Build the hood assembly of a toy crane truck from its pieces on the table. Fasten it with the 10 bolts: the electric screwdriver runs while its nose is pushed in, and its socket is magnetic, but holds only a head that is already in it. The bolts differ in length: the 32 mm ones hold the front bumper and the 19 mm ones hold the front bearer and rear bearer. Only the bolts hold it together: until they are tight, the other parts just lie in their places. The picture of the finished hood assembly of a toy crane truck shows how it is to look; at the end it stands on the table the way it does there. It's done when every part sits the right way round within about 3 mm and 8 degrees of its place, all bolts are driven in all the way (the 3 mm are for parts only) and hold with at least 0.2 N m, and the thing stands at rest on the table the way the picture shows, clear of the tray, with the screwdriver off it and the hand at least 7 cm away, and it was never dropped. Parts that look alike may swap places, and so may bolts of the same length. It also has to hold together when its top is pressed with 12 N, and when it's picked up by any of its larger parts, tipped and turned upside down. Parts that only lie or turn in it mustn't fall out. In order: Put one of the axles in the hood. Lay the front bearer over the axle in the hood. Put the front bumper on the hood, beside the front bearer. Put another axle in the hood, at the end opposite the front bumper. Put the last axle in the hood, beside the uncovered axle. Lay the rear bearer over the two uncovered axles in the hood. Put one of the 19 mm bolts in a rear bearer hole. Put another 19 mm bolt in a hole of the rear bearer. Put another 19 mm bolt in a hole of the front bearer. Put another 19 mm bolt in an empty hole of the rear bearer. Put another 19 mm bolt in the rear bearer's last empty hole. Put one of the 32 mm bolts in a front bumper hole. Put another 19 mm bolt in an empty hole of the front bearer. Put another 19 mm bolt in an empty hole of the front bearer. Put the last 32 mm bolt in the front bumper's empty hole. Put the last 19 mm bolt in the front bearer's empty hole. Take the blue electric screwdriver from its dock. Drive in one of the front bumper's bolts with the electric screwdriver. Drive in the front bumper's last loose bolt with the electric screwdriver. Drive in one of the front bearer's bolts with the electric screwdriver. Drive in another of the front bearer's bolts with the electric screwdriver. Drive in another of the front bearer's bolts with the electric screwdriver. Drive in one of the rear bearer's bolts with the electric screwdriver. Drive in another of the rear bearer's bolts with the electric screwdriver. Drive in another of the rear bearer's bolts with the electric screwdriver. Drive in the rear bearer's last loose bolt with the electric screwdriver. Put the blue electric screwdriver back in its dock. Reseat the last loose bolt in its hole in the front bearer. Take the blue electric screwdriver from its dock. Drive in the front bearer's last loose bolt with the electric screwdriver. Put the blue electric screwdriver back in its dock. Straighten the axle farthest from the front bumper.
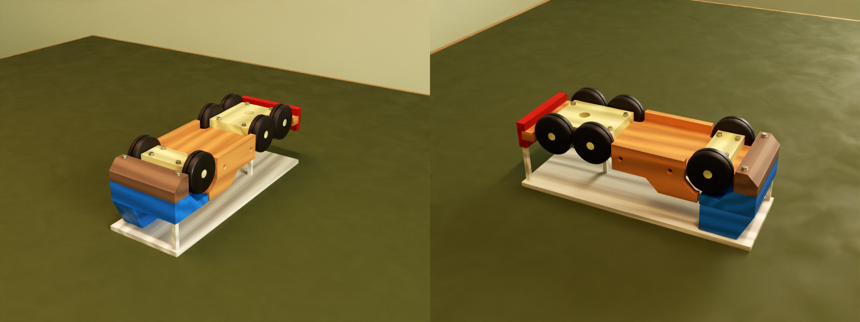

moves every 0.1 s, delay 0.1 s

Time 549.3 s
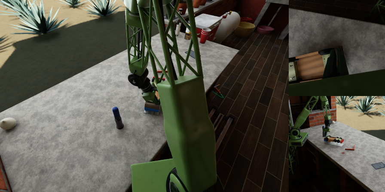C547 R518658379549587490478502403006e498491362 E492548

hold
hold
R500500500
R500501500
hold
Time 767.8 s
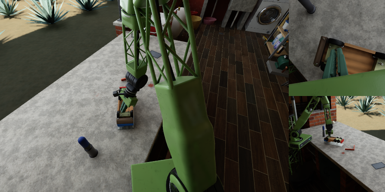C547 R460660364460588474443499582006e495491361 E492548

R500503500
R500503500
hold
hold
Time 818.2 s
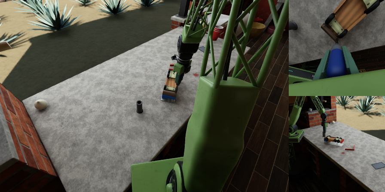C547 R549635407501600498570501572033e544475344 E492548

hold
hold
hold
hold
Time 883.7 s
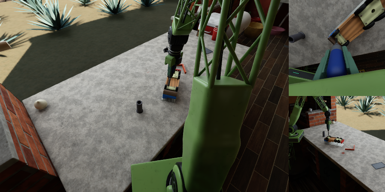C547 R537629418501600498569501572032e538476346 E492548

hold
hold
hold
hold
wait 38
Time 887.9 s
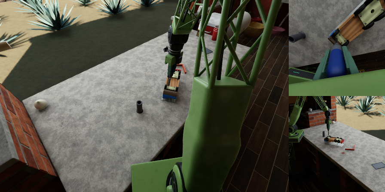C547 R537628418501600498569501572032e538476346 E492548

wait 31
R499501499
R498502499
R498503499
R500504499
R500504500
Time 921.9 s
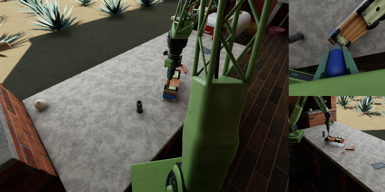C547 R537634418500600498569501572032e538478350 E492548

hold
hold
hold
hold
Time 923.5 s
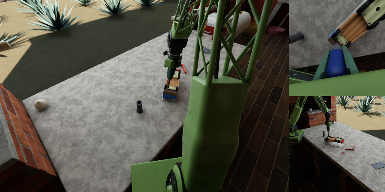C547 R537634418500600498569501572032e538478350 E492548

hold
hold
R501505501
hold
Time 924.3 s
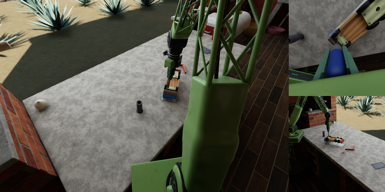C547 R537634418501600498569501572032e538478350 E492548

hold
R501505501
hold
R501504500
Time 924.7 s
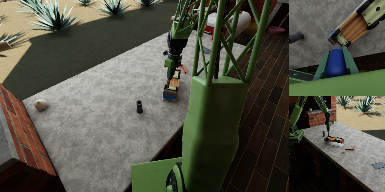C547 R537634418501600497569502572032e538478351 E492548

hold
hold
hold
hold
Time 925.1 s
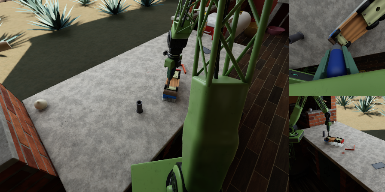C547 R537634418501600497569501572032e538478350 E492548

hold
hold
hold
hold
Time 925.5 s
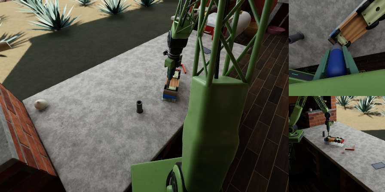C547 R537634418501600498569501572032e538478350 E492548

R501505501
hold
hold
R501504500
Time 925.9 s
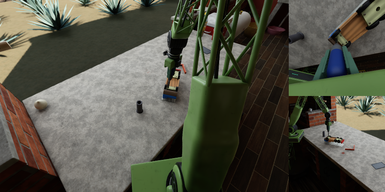C547 R537634418501600497569502572032e538478351 E492548

hold
hold
R501505500
hold
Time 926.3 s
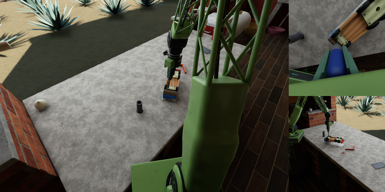C547 R537634418501600498569501572032e538478350 E492548

hold
R501504501
hold
hold
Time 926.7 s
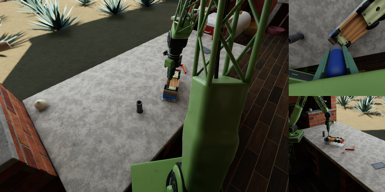C547 R537634418501600497569502572032e538478350 E492548

R501505500
hold
hold
hold
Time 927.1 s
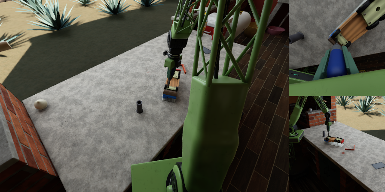C547 R537634418501600497569501572032e538478350 E492548

R501504501
hold
hold
R501505500
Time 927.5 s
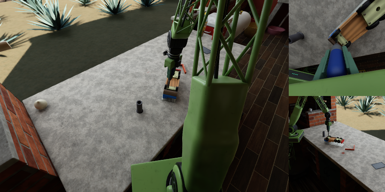C547 R537634418501600497569502572032e538478350 E492548

hold
hold
hold
hold
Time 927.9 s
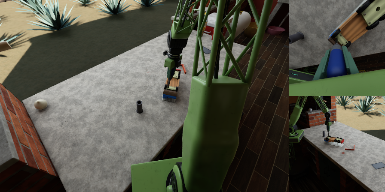C547 R537634418501600498569501572032e538478350 E492548

hold
hold
hold
hold
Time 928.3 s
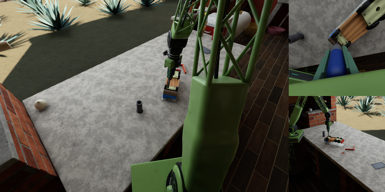C547 R537634418501600497569501572032e538478350 E492548

hold
hold
hold
hold
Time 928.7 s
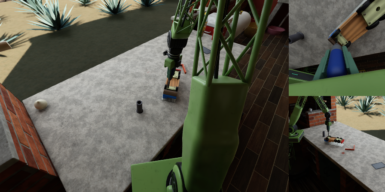C547 R537634418501600498569501572032e538478350 E492548

R501506501
hold
hold
hold
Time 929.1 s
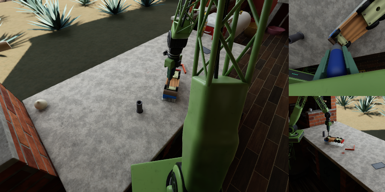C547 R537634418501600497569502572032e538478351 E492548

hold
hold
hold
hold
hold
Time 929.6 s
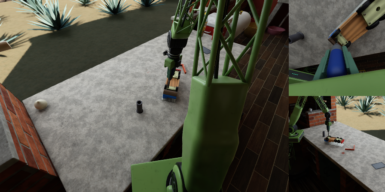C547 R537634418501600497569502572032e538478351 E492548

hold
hold
hold
hold
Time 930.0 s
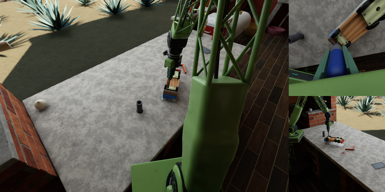C547 R537634418501600497569502572032e538478351 E492548

hold
hold
hold
R501505500
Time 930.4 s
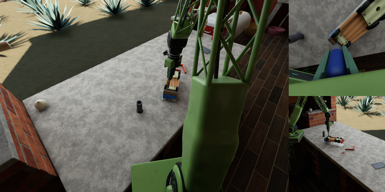C547 R537634418501600497569502572032e538478351 E492548

hold
R501506500
R501506501
hold
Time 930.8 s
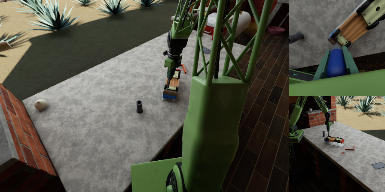C547 R537634418501600497569502572032e538478350 E492548

hold
hold
hold
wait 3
R501504501
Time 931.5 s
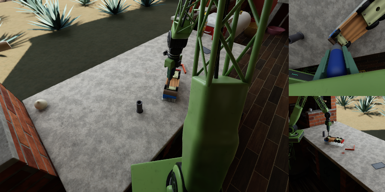C547 R537634418500600497569502572032e538478350 E492548

R501500500
R501494500
R501487500
R501485501
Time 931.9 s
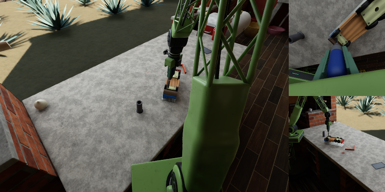C547 R537631418501600498569501572032e538477348 E492548

R500488501
R500495501
hold
R500499500
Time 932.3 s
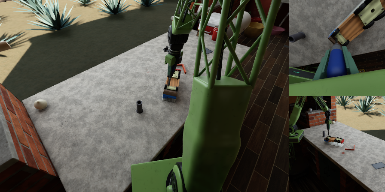C547 R537628418501600498569501572032e538476346 E492548

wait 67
R499502499
R499503499
R499504499
R500503499
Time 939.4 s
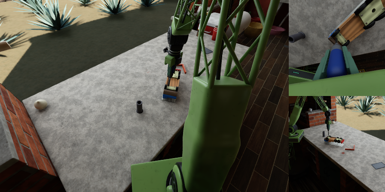C547 R537630418501600498569501572032e538476347 E492548

R500503500
hold
R500501500
R500502500
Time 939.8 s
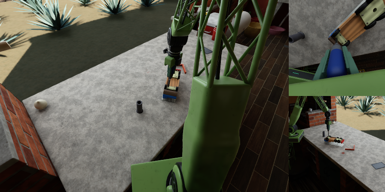C547 R537631418501600498569501572032e538477348 E492548

R500502500
R500502500
R500503500
R500504501
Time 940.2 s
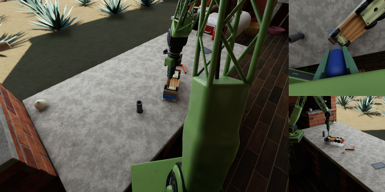C547 R537632418501600498569501572032e538477349 E492548

R501504501
R501504501
R501504501500500499500
hold
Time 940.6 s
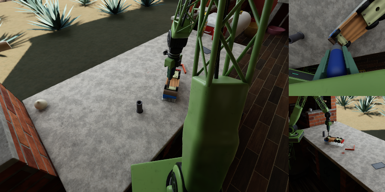C547 R537634418501600497569502572032e538478350 E492548

hold
R501503501
hold
R501503501
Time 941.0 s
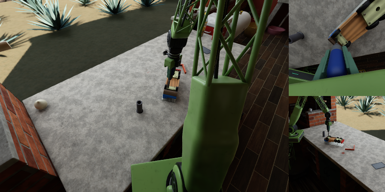C547 R537634418501600496569502572032e538478351 E492548

hold
hold
R501503501
R501504500
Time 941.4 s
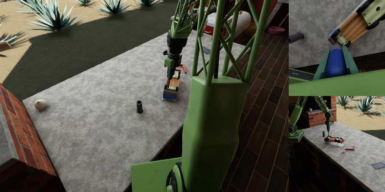C547 R537634418501600497569502572032e538478351 E492548

hold
hold
hold
R501504501
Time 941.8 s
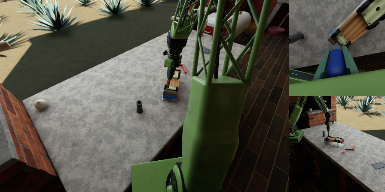C547 R537634418501600497569502572032e538478351 E492548

hold
hold
hold
hold
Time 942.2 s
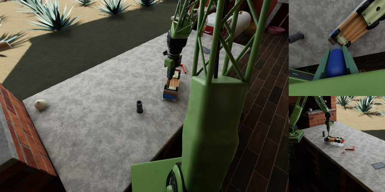C547 R537634418501600497569502572032e538478351 E492548

hold
hold
hold
hold
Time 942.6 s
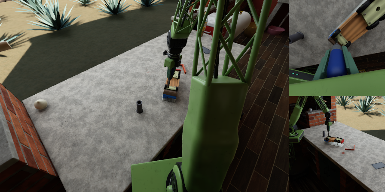C547 R537634418501600497569502572032e538478351 E492548

hold
hold
hold
hold
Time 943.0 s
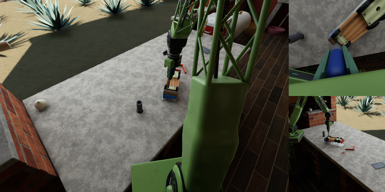C547 R537634418501600497569502572032e538478351 E492548

hold
hold
hold
hold
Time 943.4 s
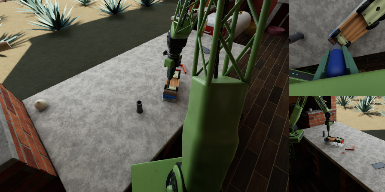C547 R537634418501600497569502572032e538478351 E492548

hold
hold
hold
hold
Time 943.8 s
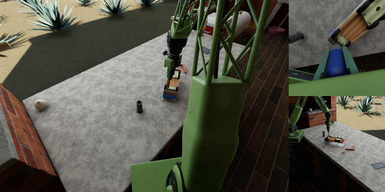C547 R537634418501600497569502572032e538478351 E492548

hold
hold
hold
hold
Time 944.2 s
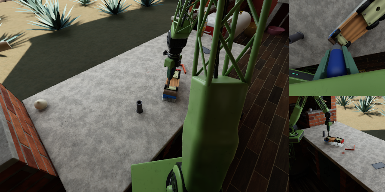C547 R537634418501600497569502572032e538478351 E492548

hold
hold
hold
hold
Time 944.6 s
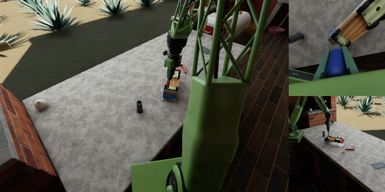C547 R537634418501600497569502572032e538478351 E492548

hold
hold
hold
hold
